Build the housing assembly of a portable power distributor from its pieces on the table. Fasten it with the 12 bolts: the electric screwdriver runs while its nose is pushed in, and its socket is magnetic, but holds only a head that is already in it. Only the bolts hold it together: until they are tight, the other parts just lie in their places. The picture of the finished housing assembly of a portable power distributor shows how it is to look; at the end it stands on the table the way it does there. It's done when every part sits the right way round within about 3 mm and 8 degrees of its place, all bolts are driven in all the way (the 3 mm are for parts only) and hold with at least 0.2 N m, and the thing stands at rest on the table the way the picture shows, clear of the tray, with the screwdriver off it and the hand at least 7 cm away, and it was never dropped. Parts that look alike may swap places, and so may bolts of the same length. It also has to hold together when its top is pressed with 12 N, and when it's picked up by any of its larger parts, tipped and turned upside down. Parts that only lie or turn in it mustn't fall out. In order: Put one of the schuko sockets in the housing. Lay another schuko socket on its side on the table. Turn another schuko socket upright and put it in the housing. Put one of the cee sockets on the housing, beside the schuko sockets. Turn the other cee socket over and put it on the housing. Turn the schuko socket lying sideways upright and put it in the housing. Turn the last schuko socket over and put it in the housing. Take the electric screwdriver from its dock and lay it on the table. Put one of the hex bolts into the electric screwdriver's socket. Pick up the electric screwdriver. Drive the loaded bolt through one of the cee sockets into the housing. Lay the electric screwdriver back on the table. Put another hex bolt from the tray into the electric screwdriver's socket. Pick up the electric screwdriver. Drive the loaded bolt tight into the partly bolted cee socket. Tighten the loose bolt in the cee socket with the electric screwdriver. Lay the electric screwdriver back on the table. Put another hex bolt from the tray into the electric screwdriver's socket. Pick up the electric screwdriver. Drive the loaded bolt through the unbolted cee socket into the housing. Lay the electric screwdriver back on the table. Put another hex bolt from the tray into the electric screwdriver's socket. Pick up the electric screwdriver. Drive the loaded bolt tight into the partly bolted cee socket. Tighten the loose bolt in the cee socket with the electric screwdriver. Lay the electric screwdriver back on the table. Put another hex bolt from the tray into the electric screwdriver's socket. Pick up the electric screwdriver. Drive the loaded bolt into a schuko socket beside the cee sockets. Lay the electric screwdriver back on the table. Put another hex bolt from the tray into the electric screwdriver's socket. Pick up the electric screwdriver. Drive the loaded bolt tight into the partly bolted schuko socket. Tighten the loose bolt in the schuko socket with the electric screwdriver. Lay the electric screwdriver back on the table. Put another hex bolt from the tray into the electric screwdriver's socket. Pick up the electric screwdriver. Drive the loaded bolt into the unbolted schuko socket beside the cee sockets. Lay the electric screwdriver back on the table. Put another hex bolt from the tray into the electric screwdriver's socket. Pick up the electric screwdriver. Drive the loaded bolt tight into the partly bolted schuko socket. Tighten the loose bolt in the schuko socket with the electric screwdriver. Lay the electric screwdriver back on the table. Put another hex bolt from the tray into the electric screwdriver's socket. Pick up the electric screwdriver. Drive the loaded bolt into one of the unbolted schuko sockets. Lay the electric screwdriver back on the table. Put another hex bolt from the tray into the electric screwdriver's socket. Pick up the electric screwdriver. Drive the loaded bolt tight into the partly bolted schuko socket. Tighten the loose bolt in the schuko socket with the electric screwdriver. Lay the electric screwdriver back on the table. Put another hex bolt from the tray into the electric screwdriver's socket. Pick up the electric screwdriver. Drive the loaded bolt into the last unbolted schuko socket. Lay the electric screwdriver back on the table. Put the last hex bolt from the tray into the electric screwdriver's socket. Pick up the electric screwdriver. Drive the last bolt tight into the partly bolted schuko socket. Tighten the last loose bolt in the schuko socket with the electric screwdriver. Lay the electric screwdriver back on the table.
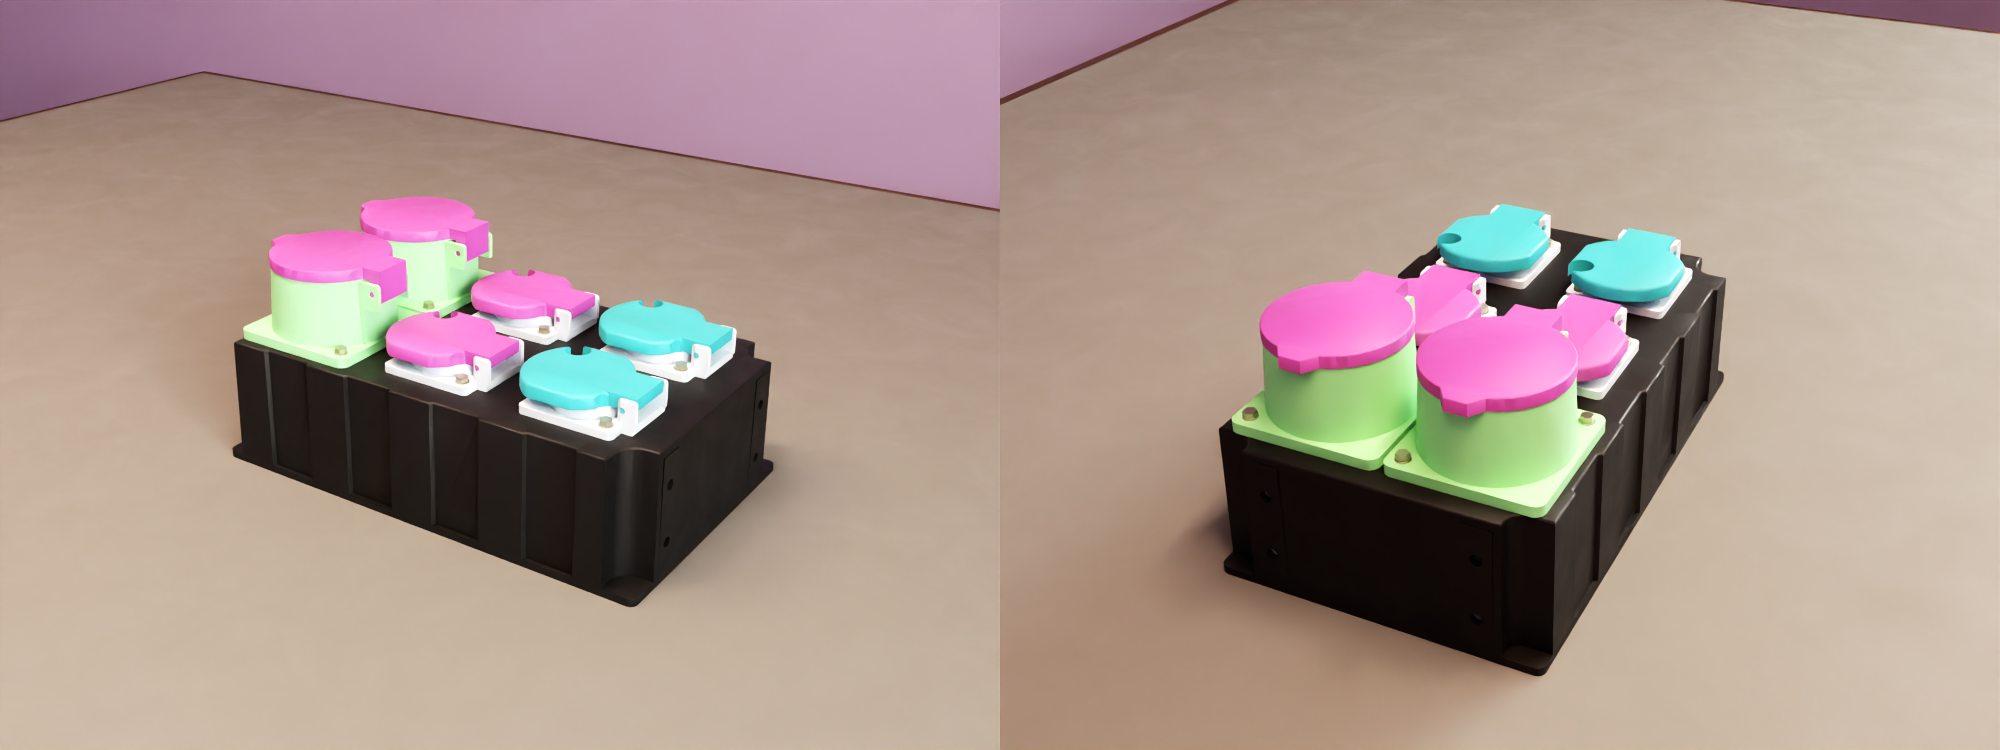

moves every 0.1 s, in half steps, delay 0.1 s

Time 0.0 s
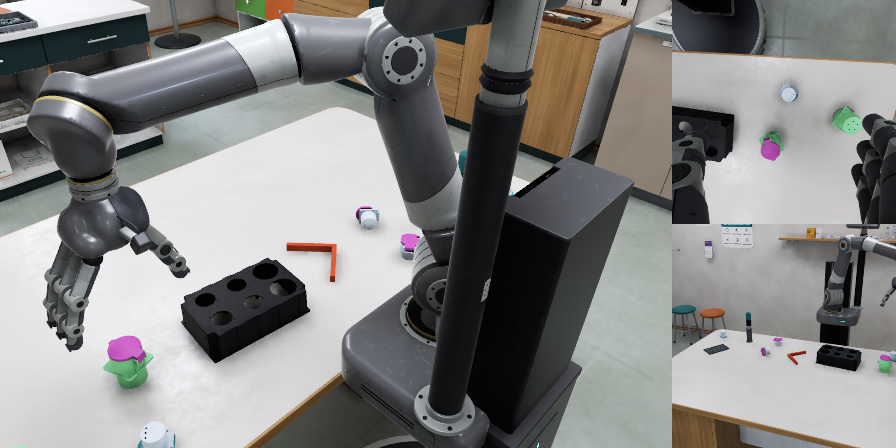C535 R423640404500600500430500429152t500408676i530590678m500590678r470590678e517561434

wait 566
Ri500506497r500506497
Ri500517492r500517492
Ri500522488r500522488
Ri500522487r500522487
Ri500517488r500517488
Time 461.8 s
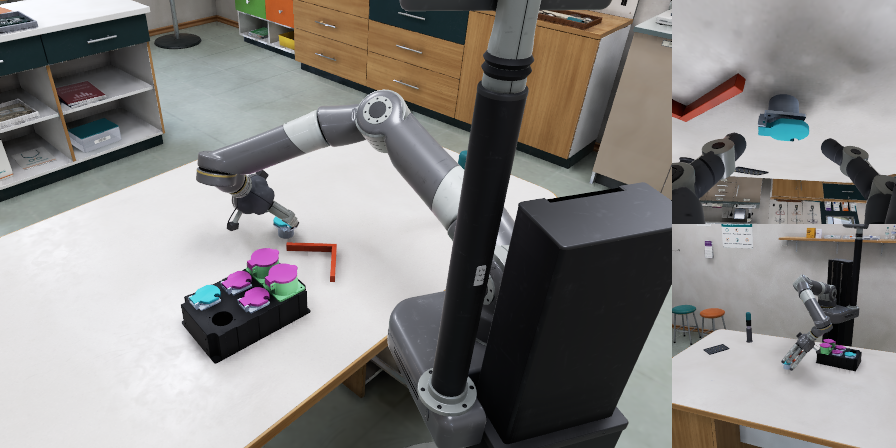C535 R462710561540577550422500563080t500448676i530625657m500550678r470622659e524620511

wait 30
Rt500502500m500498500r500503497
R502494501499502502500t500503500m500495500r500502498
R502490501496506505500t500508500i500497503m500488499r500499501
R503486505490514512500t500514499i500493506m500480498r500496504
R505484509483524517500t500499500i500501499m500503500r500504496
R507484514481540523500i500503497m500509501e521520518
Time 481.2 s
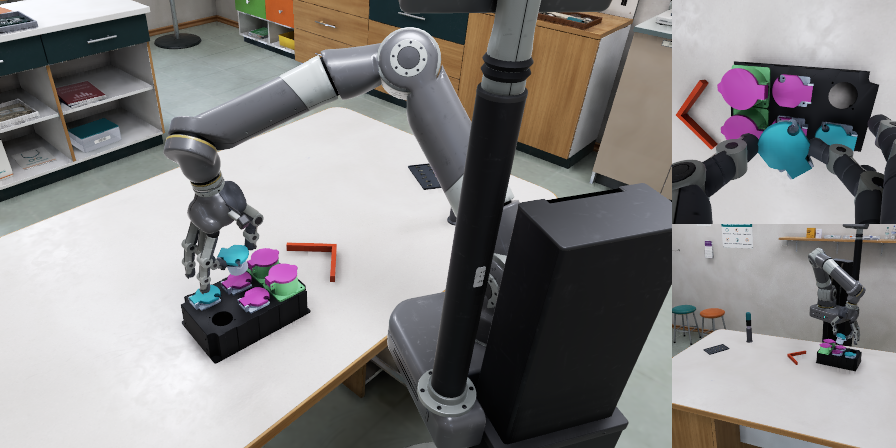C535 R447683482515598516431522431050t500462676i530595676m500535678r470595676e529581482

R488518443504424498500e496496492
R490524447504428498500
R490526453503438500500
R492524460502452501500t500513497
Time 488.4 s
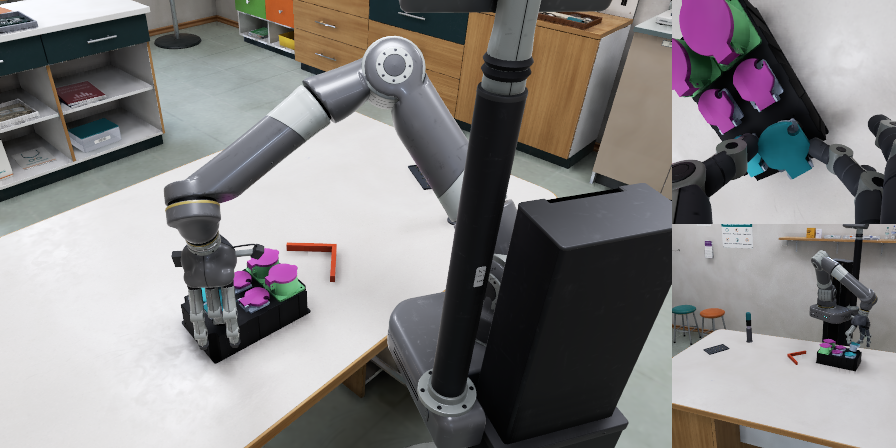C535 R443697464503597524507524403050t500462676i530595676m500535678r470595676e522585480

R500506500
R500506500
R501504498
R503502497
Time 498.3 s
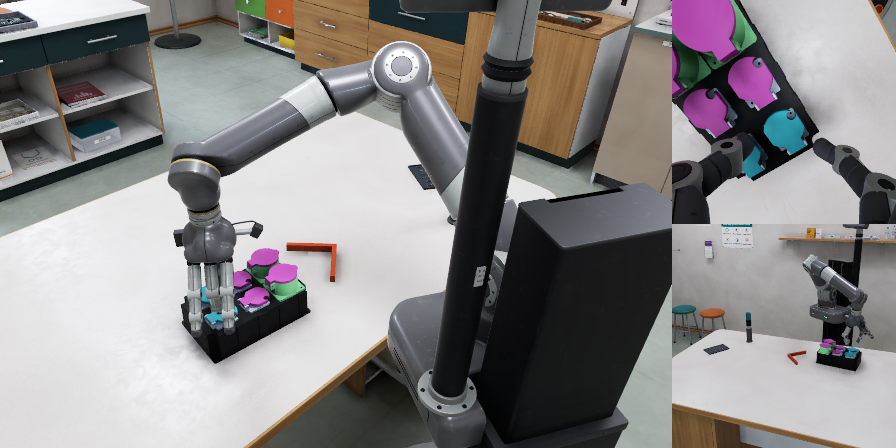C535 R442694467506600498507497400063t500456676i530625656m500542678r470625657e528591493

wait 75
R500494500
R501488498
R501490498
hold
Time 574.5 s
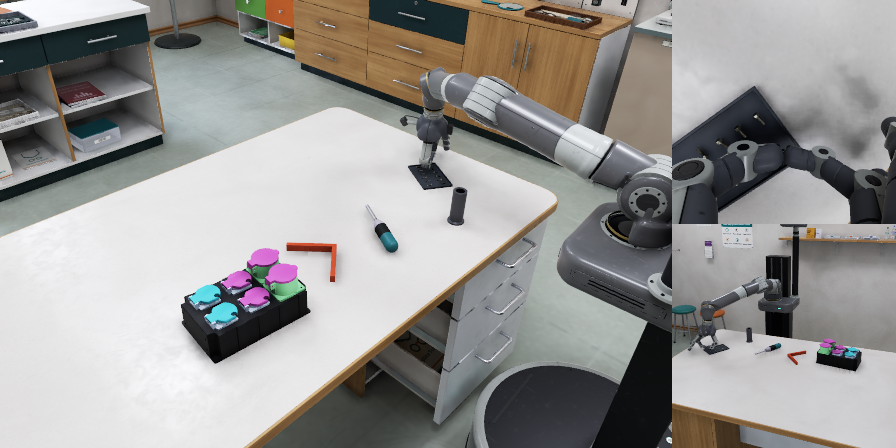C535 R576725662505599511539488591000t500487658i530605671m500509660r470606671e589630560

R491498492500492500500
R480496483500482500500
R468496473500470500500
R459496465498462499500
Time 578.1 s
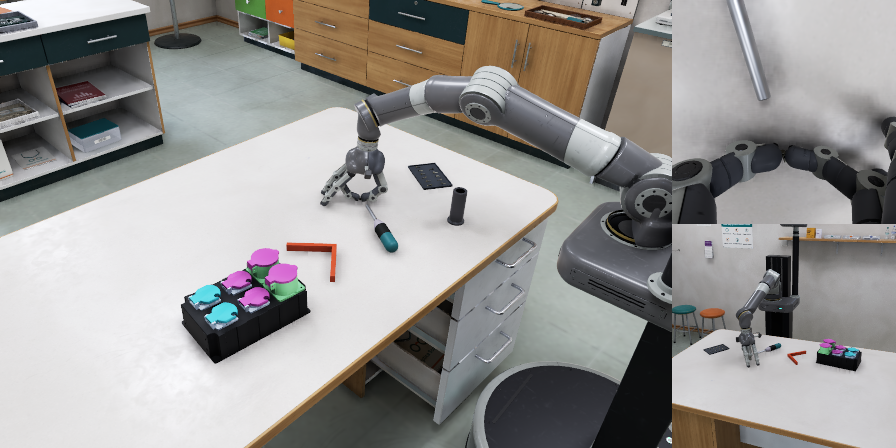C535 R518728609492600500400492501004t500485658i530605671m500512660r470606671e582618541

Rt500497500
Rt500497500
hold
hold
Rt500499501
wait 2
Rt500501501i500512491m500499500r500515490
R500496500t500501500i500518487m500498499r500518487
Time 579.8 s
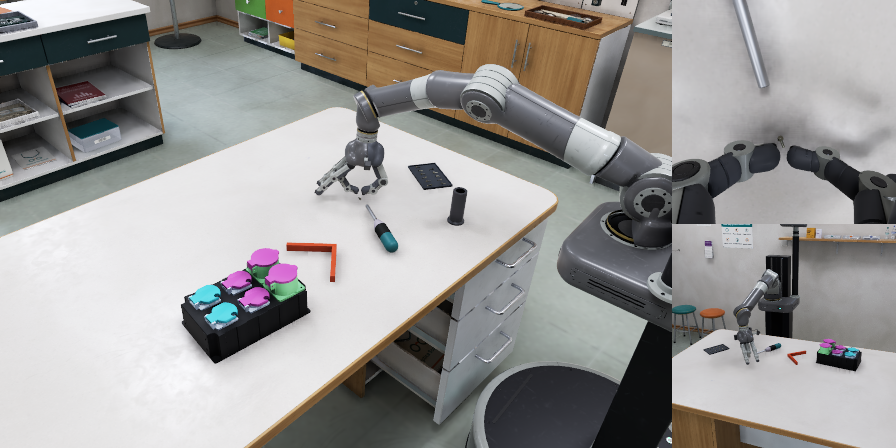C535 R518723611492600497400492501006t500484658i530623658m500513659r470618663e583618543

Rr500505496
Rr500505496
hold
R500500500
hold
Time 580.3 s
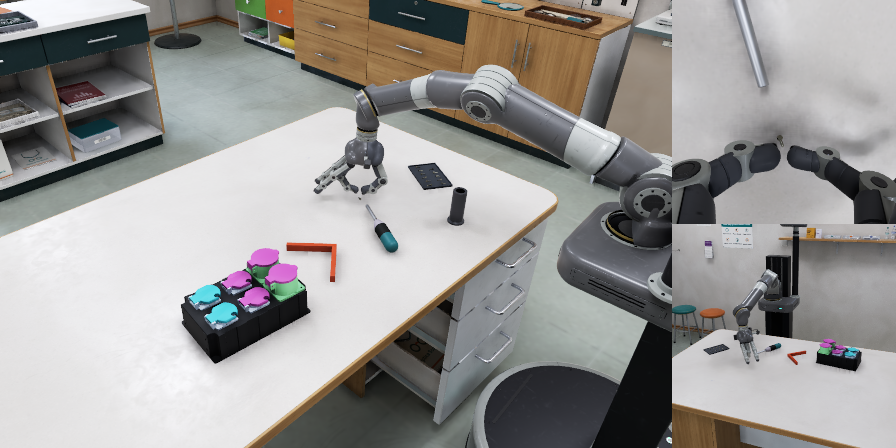C535 R518723611492600496400492501006t500484658i530624657m500513660r470623658e583619544

Rr500502498
hold
hold
hold
Rr500503497
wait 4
R500500500500498500500
R500502500500490500500
R502506501500480500500
R502508501500472500500
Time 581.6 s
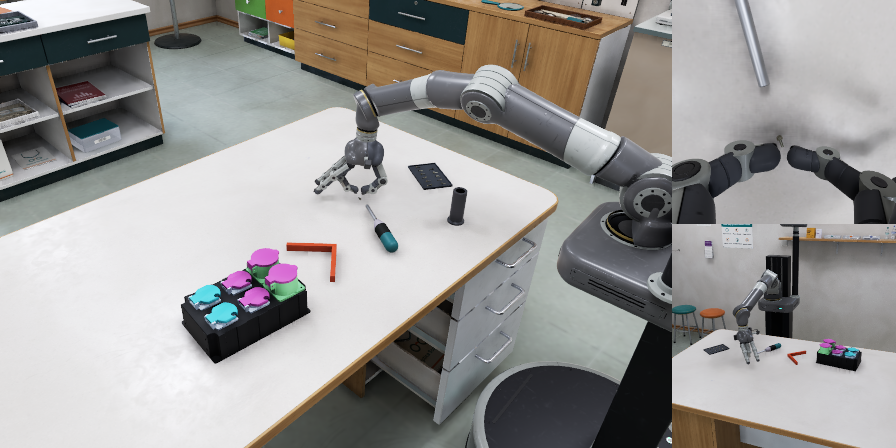C535 R518724611492600495400492496006t500484658i530624657m500513660r470622659e583619545

R502510501500466500500
R500512500500466500500
R499514502500472500500
R499514502500482500500
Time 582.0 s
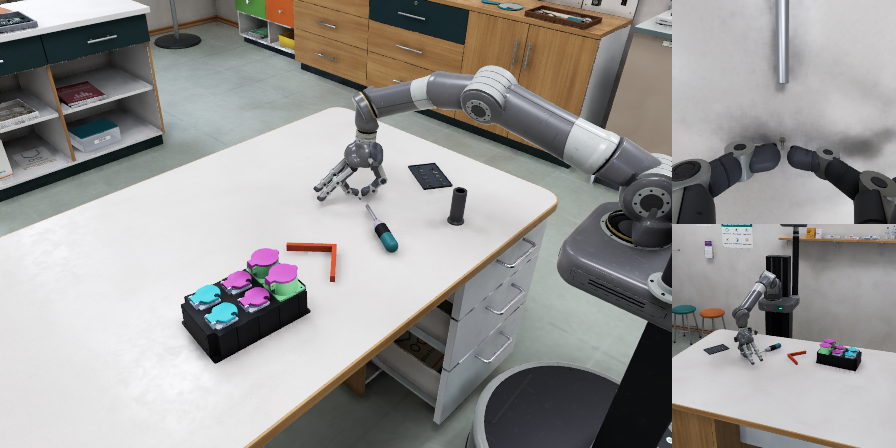C535 R518726611493600494404492474006t500484658i530624657m500513660r470622659e584621547

R498516499
R500512500
R500508500
R500506500
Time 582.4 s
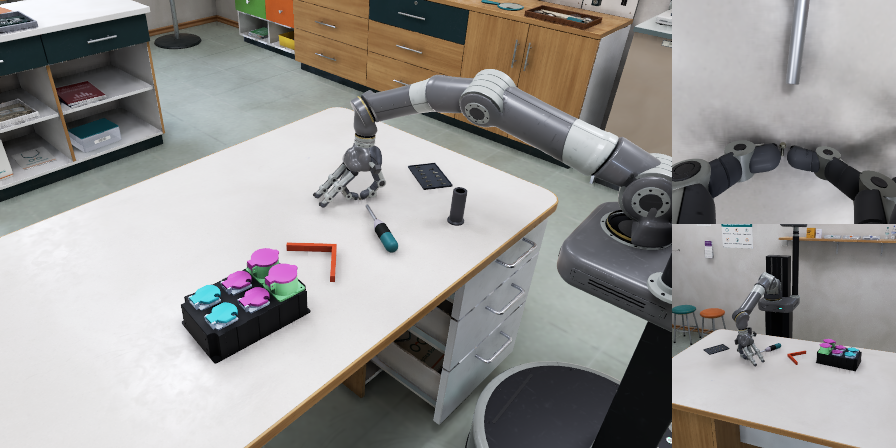C535 R518729611494600493406492467005t500485658i530624657m500513660r470622659e584623549

R499506502
Rt500499501
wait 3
Rt500498502
hold
Rt500503501m500496500r500502498
Rt500504501
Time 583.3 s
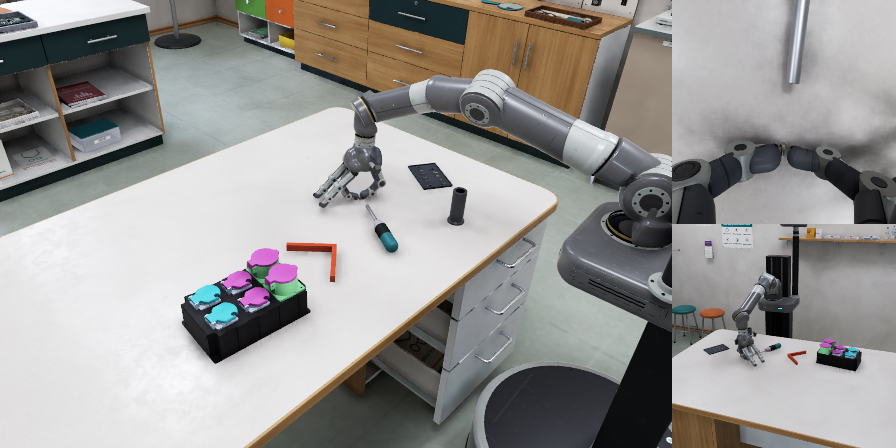C535 R518729611494600493406492467005t500485657i530624657m500513660r470622659e584623549

Rm500496501
Rt500503501m500496501
Rt500503501m500497500
Rt500502499i500498502m500494497r500502498
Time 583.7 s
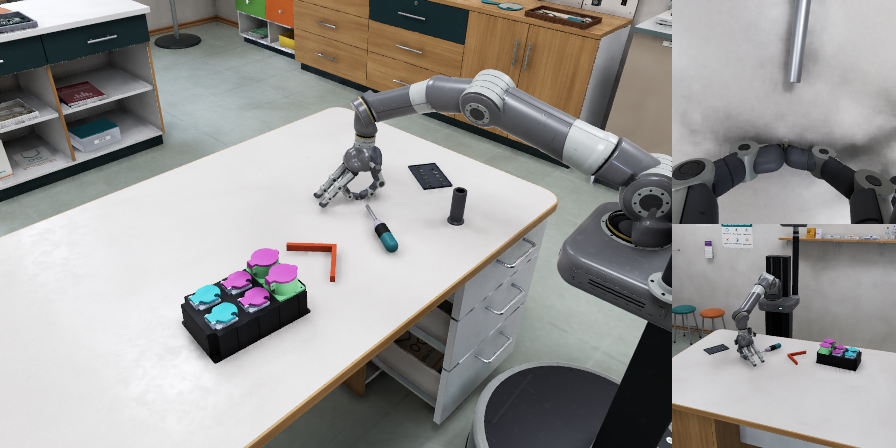C535 R518729612494600493406492467000t500489657i530624657m500509661r470621660e584623549

Rt500507496i500495504m500487492r500499501
Rt500510493i500493506m500481487r500495504
Rt500510494i500492506m500482488r500493506
R498500499t500508495i500492506m500486492r500492506
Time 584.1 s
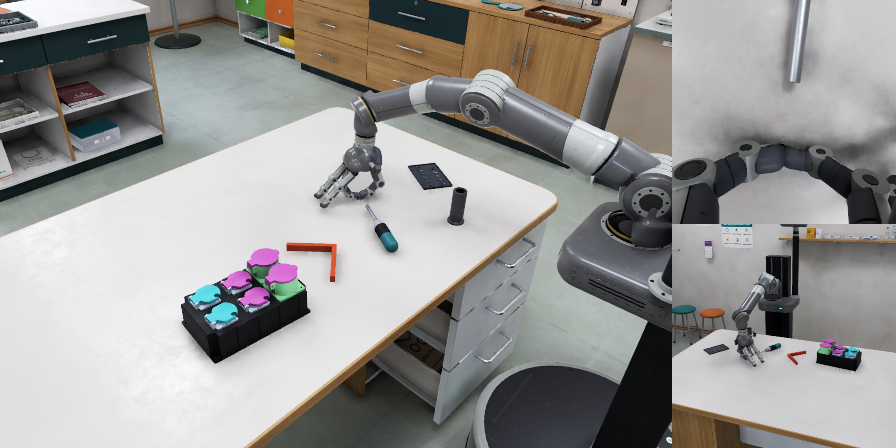C535 R518729612494600493406492467000t500490657i530619661m500507659r470618663e584623549

R498494499t500506497i500492506m500490494r500494504
R500488500t500504498i500493505m500494497r500497502
R503484500t500502499i500494504m500497498
Ri500499500r500501499
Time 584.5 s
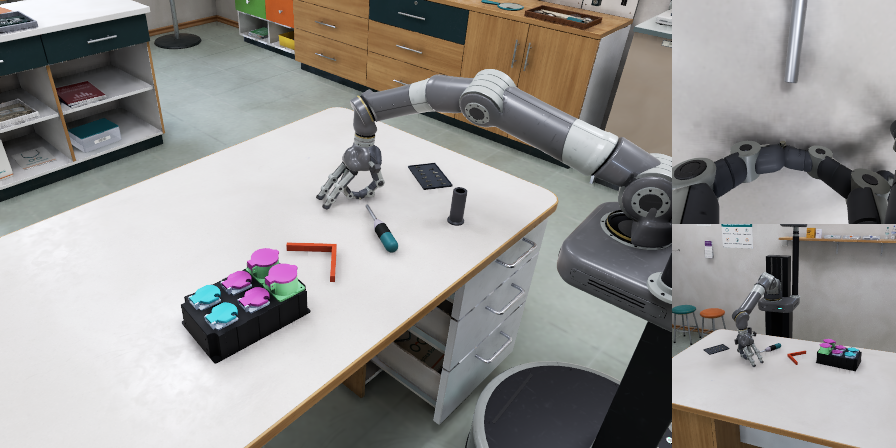C535 R517728611494600493406492467000t500490657i530611668m500506659r470611668e584623549

Ri500504498r500502498
Ri500506497
Ri500504497r500503498
Ri500502498
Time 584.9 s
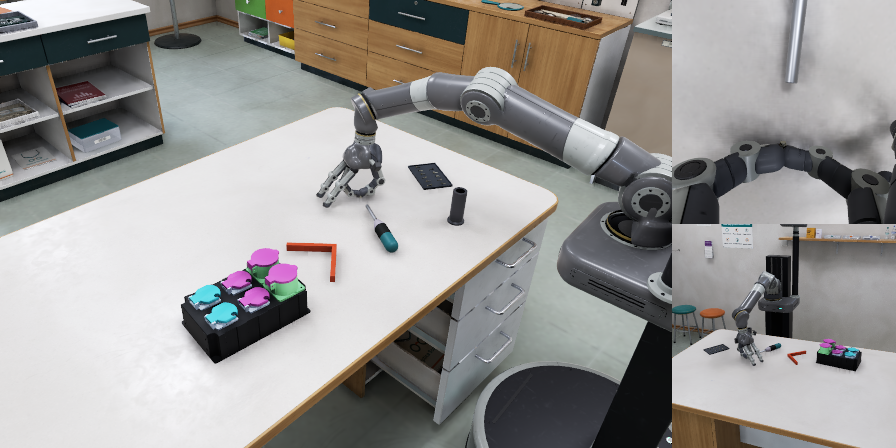C535 R518727611494600493406492467000t500489657i530614666m500507659r470613666e584622548

Ri500504496r500502499
Rm500497499
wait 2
Rr500501499
hold
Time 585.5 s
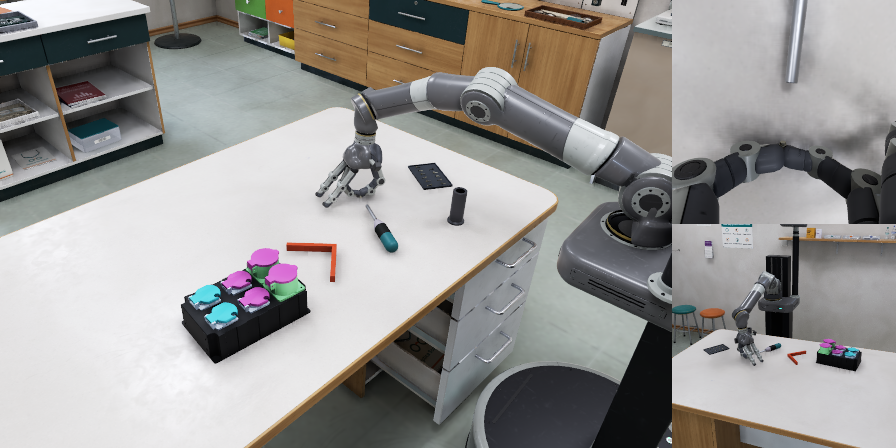C535 R518727611494600493406492467000t500489657i530613667m500507660r470615665e584622549

Rr500500499
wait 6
Rr500500501
R500496500
R501488498r500499501
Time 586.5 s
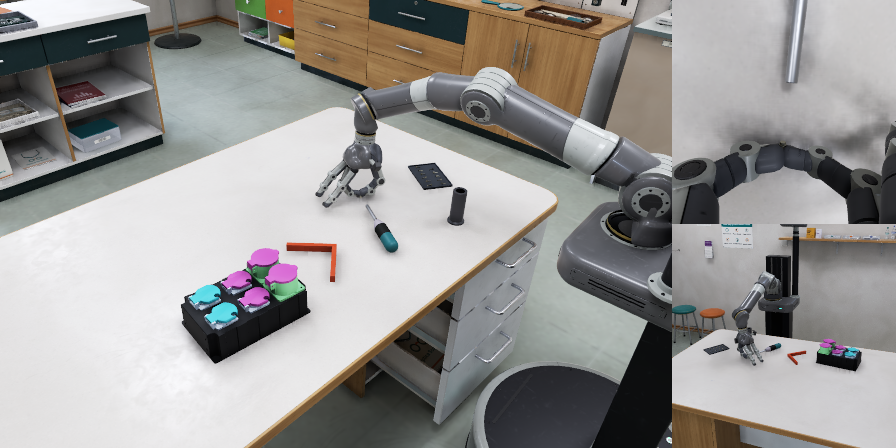C535 R518727611494600493406492467000t500489657i530613667m500507660r470616664e584622549

R504480495501500498500i500505496r500497502e497486485
R507472482504502495500i500504497r500497502
R507472467505504494500i500503498r500495503
R510482456508504491500i500501499m500498499r500493504
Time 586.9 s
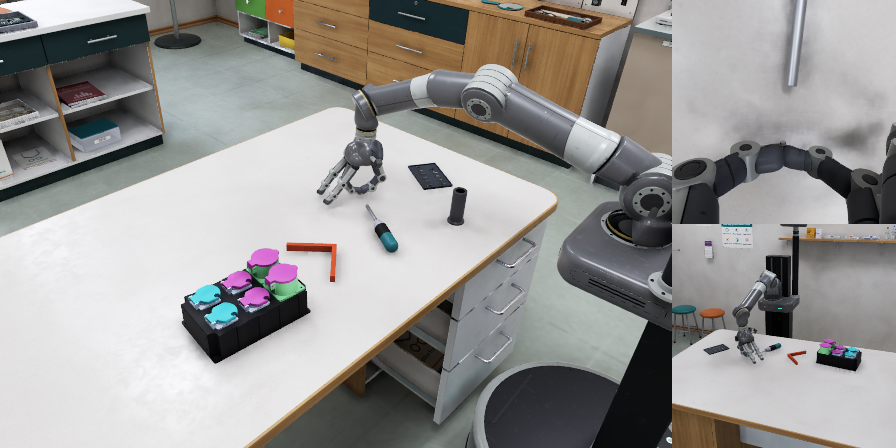C535 R519722609496600495406494468000t500489657i530614666m500507660r470613666e584616543

R511498452507504488500i500499501r500493505
R511514459506504490500r500494504
R507522472505502494500t500501499i500498501m500499500r500497502
R506522487i500500499r500500499
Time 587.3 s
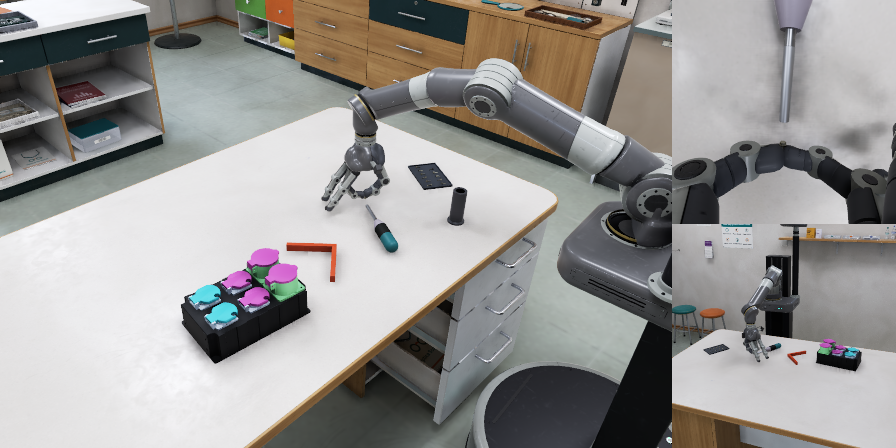C535 R521722600502600500404502470000t500489657i530613666m500507660r470605671e581613534

R503516497i500501499r500503498
R502508501i500498501r500504498
R502502501r500504498
Rm500499500
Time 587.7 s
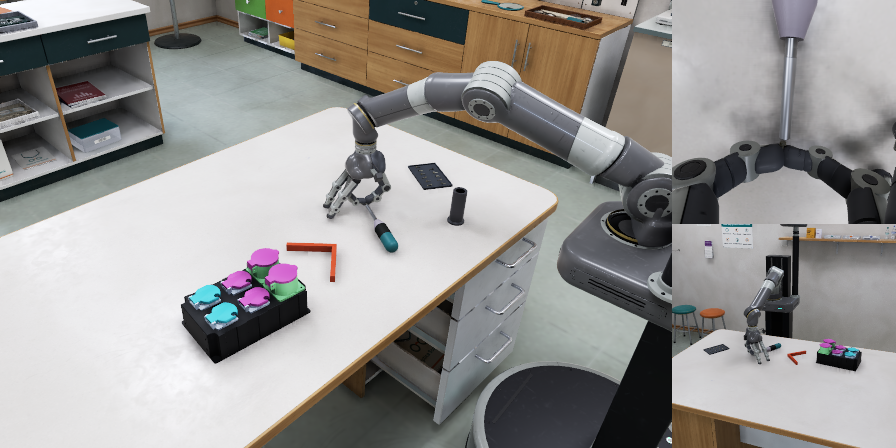C535 R522725599503600501405503470000t500489657i530612667m500507660r470608669e581613534

Rm500501500r500502499
Ri500501499r500502499
Rr500502499
Rm500499500r500501499
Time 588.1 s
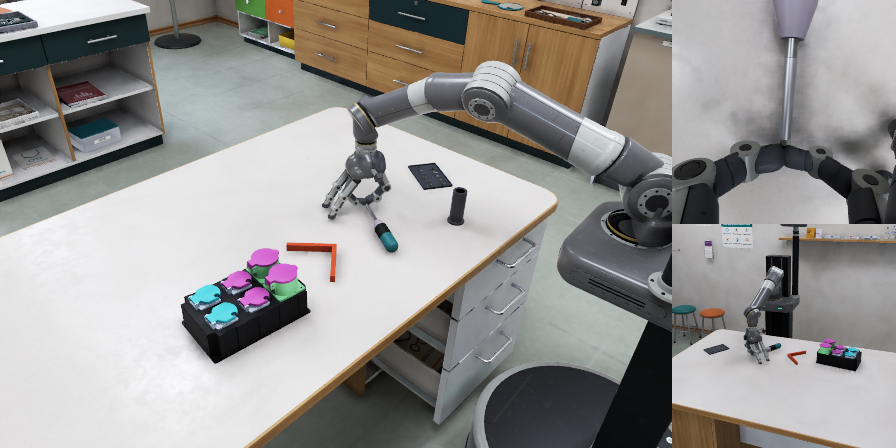C535 R522725599503600501405503470000t500489657i530610668m500507660r470611668e581613534

Rt500501500m500497499r500501499
Ri500501500
Rm500498499
hold
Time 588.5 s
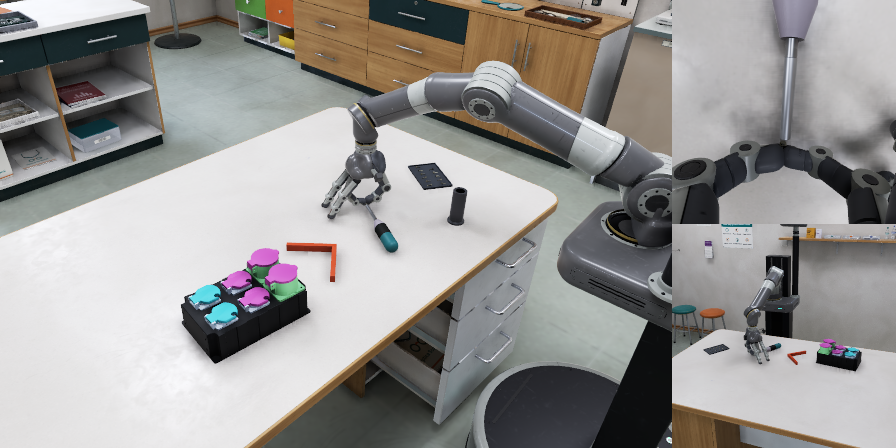C535 R522725599503600501405503470000t500489657i530612667m500507660r470612667e581613534

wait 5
Ri500500499
hold
hold
R500498497i500501500
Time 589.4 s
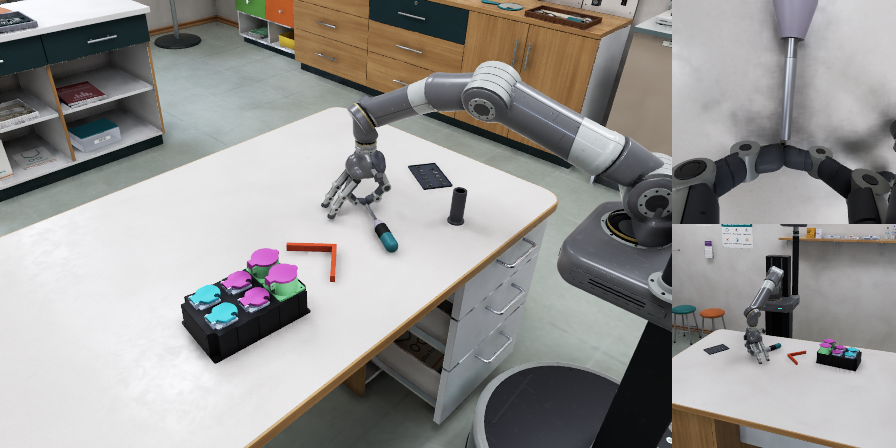C535 R522725599503600501405503470000t500489658i530612667m500507660r470612667e581613534

R499496492500502500500
R499496492
R502498494
R501500496
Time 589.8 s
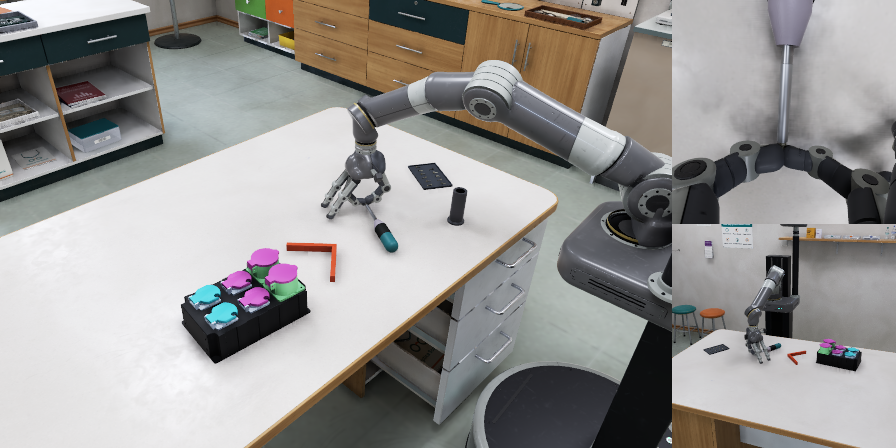C535 R522725598503600501404503471000t500489658i530613667m500507660r470612667e581613533

hold
R500500497498500506500
R501502498496500515500
R504500498493500520500
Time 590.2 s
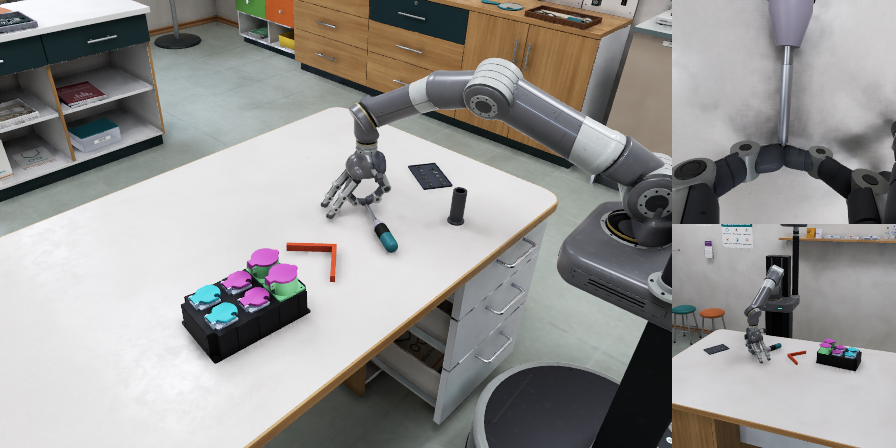C535 R521725597500600500404500471000t500489658i530613667m500507660r470612667e582611533

R503498497494500523500
R501498498492500525500
R503498500492500525500e531470526
R504500501492500525500
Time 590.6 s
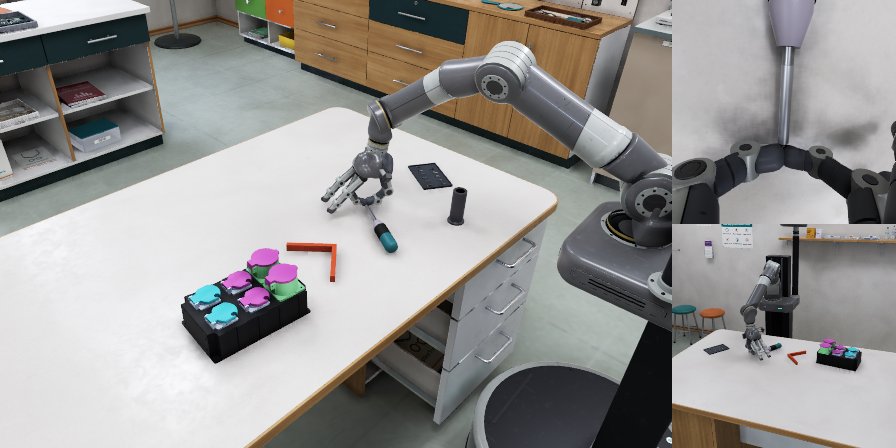C535 R521725597483598495406482472000t500489658i530613667m500507660r470612667e587604537

R503500500492500525500
R503500500492500525500
R503498503492500525500
R504500501492500522500
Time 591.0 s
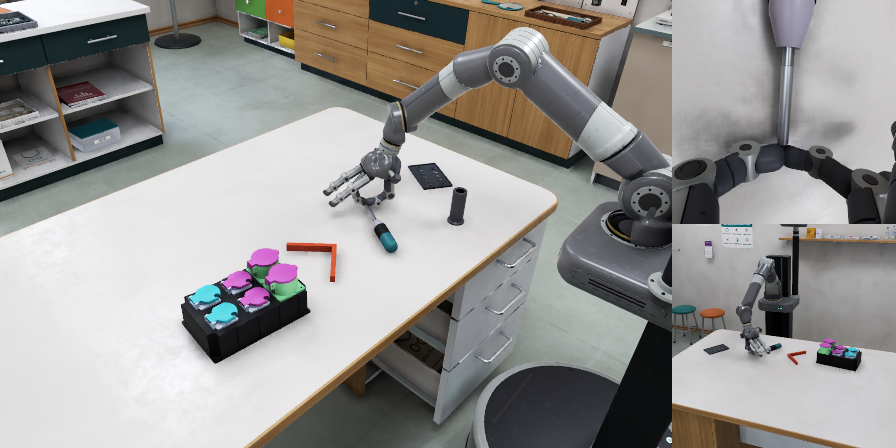C535 R521725597463592489412461473000t500489658i530612667m500507660r470612667e597598547

R504498501493500518500
R502498501497500510500
hold
R499500502m500499499
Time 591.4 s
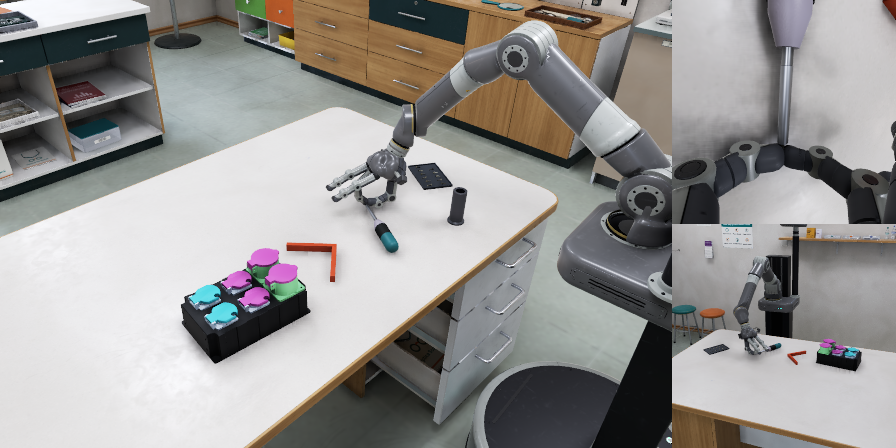C535 R522724597455588487415453474000t500489658i530612667m500507660r470612667e601597551

R500500506
R498498509
R498500509
R498500506m500498499
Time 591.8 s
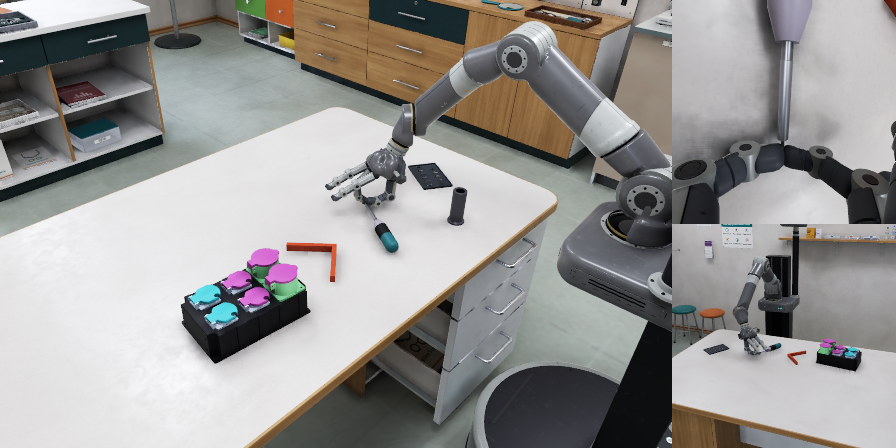C535 R521724598455588487415453474000t500489658i530612667m500507660r470612667e601597552

R499500504
R500500503
hold
R500500500
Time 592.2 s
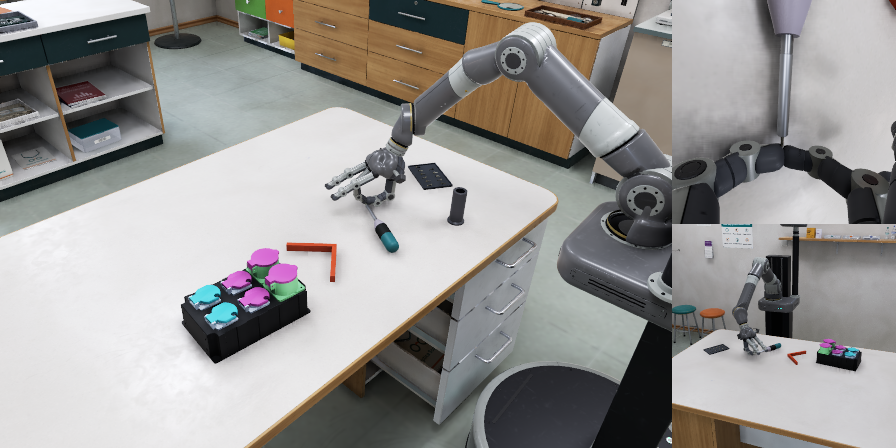C535 R521725599455588487415453474000t500489658i530612667m500507660r470612667e601598552

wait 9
Rt500500499i500502499m500499499r500501499
Rt500497500i500506495m500503500r500506495
Rt500494500i500510492m500507500r500511491
Ri500509492m500508501r500511491
Ri500510492
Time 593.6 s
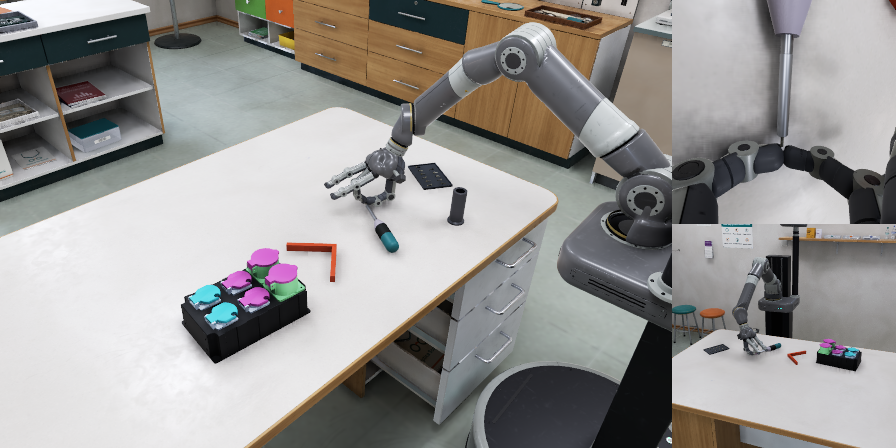C535 R521725599455588487415453474000t500487658i530616664m500509659r470618662e601598552

Rt500498500i500505496
hold
hold
R499496502
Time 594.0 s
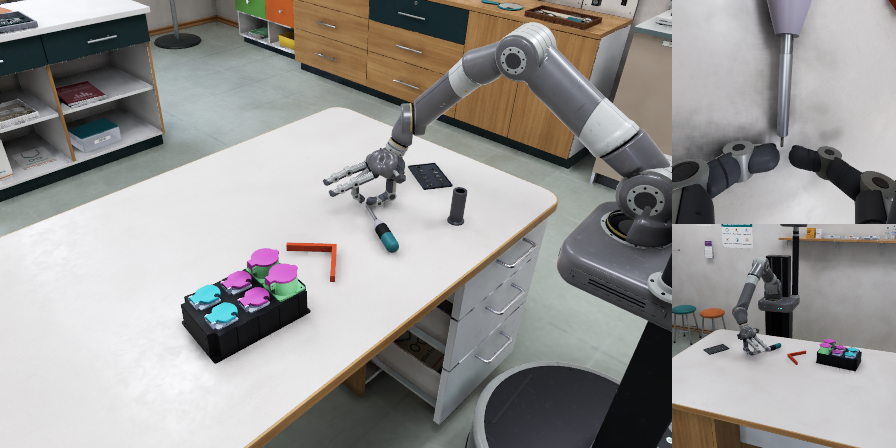C535 R521725599455588487415453474008t500483657i530624657m500515660r470624657e601598552

R499488504
R497474503
R497458500
R497454500
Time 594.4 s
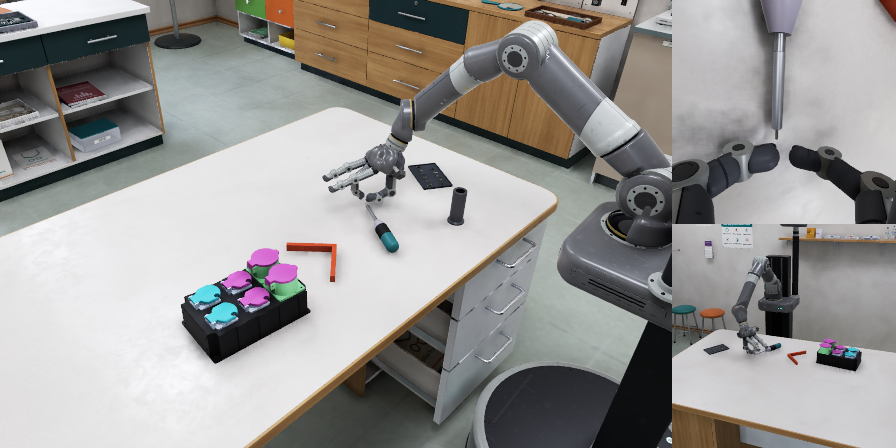C535 R521721600455588487415453474008t500483657i530624657m500515660r470624657e601597552

R500460500
R502476501
hold
hold
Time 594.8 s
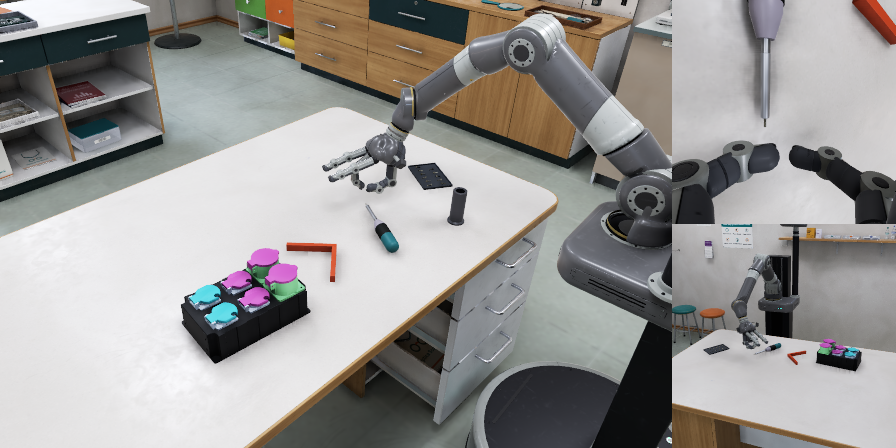C535 R521713600455588487415453474009t500483657i530624657m500515660r470624657e603593549

hold
hold
hold
hold
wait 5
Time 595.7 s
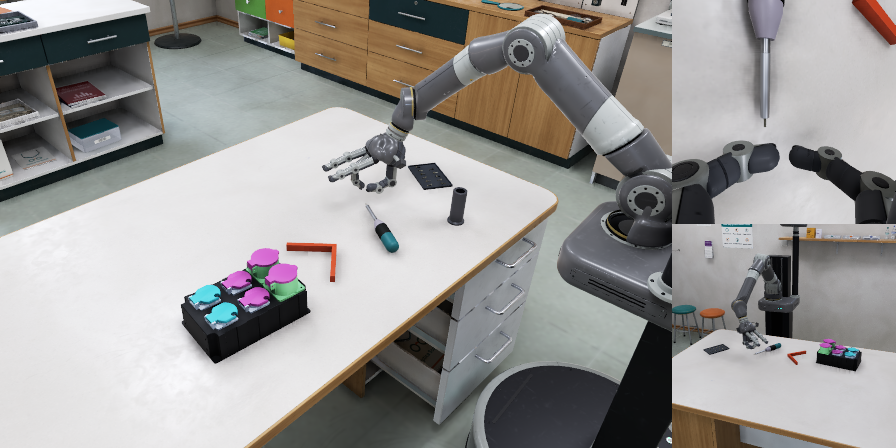C535 R521713600455588487415453474009t500483657i530624657m500515660r470624657e603593549

hold
hold
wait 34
Rt500495505i500498502m500505504r500498502
Rt500476518i500489509m500524516r500489509
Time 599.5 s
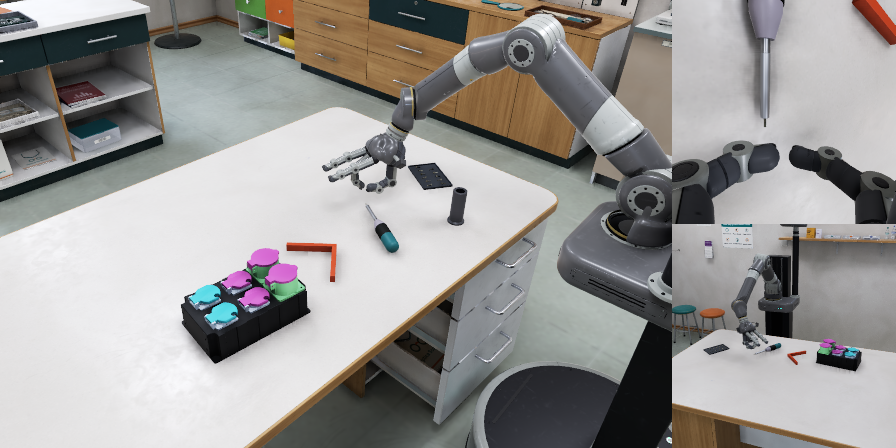C535 R521713600455588487415453474009t500483657i530624657m500515660r470624657e603593549

Rt500450523i500479515m500551521r500476517
Rt500438514i500472517m500559513r500471517
Rt500450503i500476512m500550501r500476513
Rt500470497
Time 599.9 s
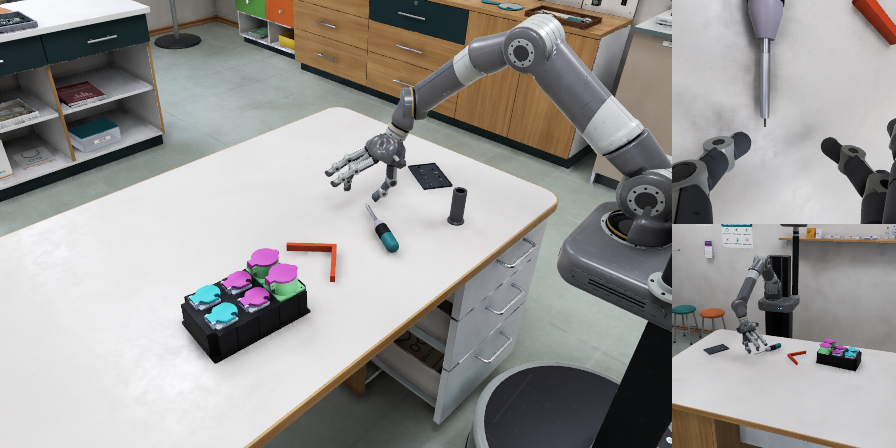C535 R521713600455588487415453474115t500432681i530600674m500570682r470599674e603593549

Rt500483496i500494503m500513497
Rt500491497
hold
hold
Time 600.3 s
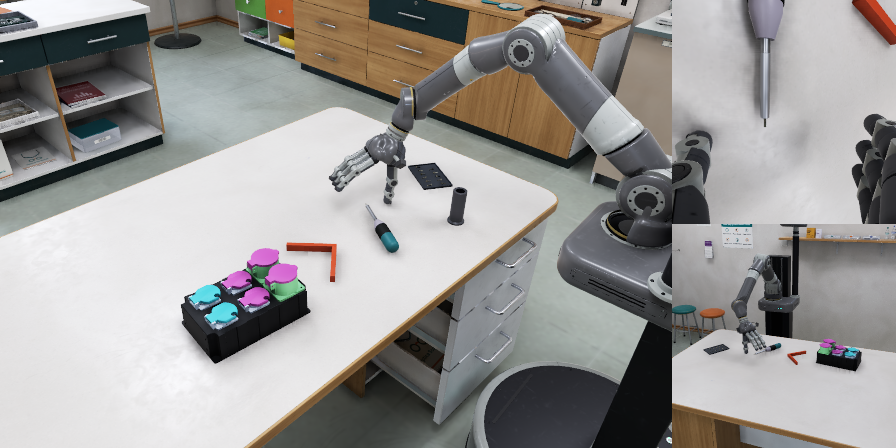C535 R521713600455588487415453474152t500409677i530591678m500590678r470590678e603593549

hold
hold
R500498500t500504500i500496500m500496500r500496500
R501494496t500512500i500488500m500488500r500488500
R505490488501500498500m500488500r500489500
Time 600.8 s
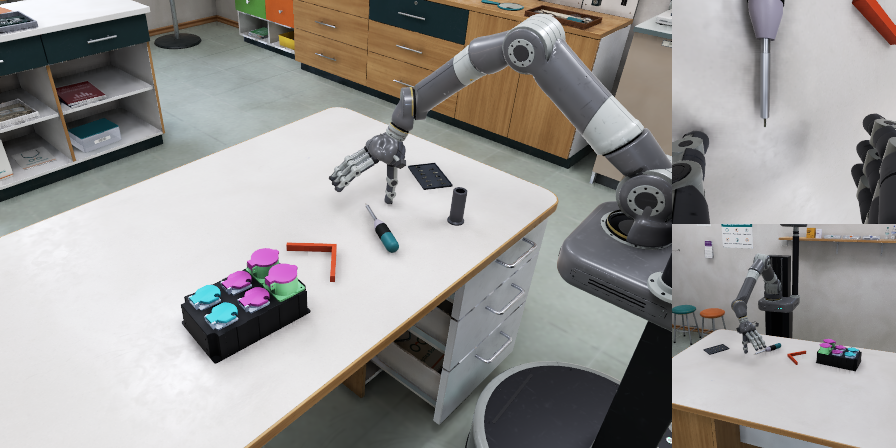C535 R521713600455588487415453474152t500408676i530589678m500589678r470589678e603593549

R510486472502500491500t500510499i500490499m500489499r500490499e494482464
R513484456504500485500t500508499i500490499m500489499r500490499
R516486438507500480500t500507500i500489500m500489500r500489500
R523490426508500475500t500506500i500488500m500488500r500488500
